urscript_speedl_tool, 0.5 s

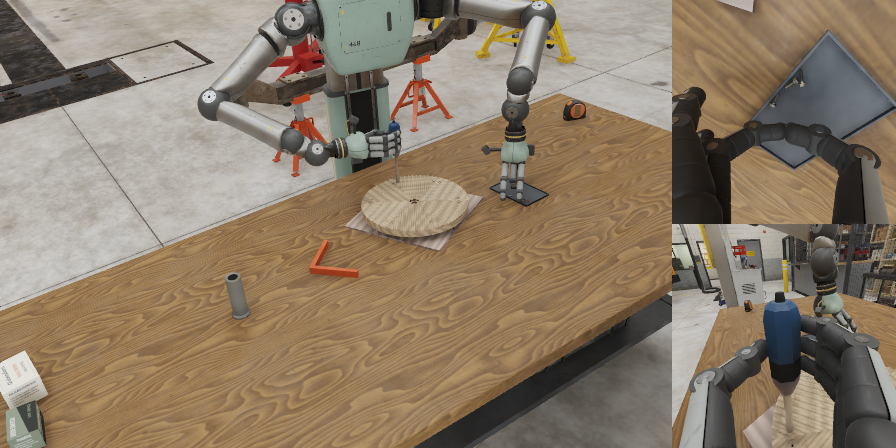R 77 848 1781, 97 1 24, 24 -1 -97, 25, tips 0 -22 144, 23 21 147, 0 20 147, -23 20 146. L 422 1012 1707, 0 99 -17, 36 16 92, 0, tips 0 9 129, 23 -80 144, 0 -5 130, -23 -80 144. Base. Camera 1801, -6 53 84, 99 11 0

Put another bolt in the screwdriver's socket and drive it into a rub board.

speedl(in_tool([0.000, 0.000, 0.000, 0.00, 0.00, 0.00]), a=5) # right
rq_move(235) # right
set_thumb([0.000, 0.000, 0.000]) # right
set_index([0.000, -0.002, -0.001]) # right
set_middle([0.000, 0.000, 0.000]) # right
set_ring([0.000, 0.000, 0.000]) # right
speedl(in_tool([0.000, 0.000, 0.000, 0.00, 0.00, 0.00]), a=5) # left
rq_move(255) # left
set_thumb([0.000, 0.000, 0.000]) # left
set_index([0.000, 0.000, 0.000]) # left
set_middle([0.000, 0.000, 0.000]) # left
set_ring([0.000, 0.002, 0.001]) # left
set_base([0.000, 0.000, 0.000])
